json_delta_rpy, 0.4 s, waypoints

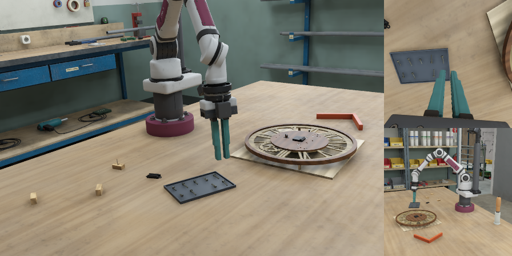R 397 -210 69, 7 -3 -100, 51 86 1, 10. Camera 939 -892 428, -65 69 -31, 74 67 -6

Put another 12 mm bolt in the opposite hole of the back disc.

{"arm": {"position": {"x": -40.9, "y": -53.8, "z": -31.0}, "rotation": {"roll": -1.3, "pitch": -1.2, "yaw": 11.5}}}
